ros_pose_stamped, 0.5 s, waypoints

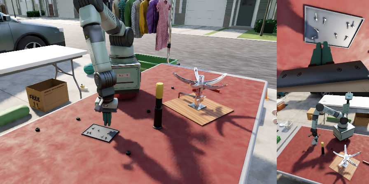R -119 -426 45, 0 8 -100, -97 23 2, 6. Camera -134 -1239 548, 18 90 -40, 98 -19 1
pose: {position: {x: -0.1191, y: -0.4259, z: 0.0448}, orientation: {x: -0.619, y: 0.784, z: 0.034, w: 0.024}}
gripper: {position: 0.0060}

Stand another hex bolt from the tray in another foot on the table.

pose: {position: {x: -0.0757, y: -0.4098, z: 0.0643}, orientation: {x: -0.373, y: 0.915, z: 0.140, w: 0.066}}
gripper: {position: 0.0000}
